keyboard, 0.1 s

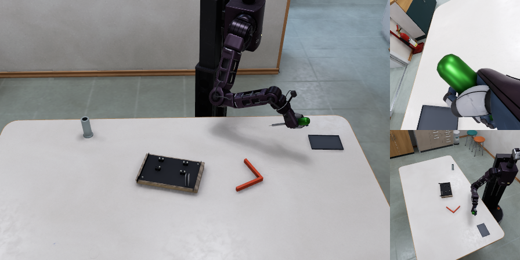R 499 1174 1379, 86 44 26, -2 53 -85, 0, tips 29 54 86, 16 31 57, 4 30 57, -8 26 54, -18 26 51. Base. Camera 1328, 0 66 75, 100 -1 0

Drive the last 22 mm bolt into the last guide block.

> a21 r6 s6 e4
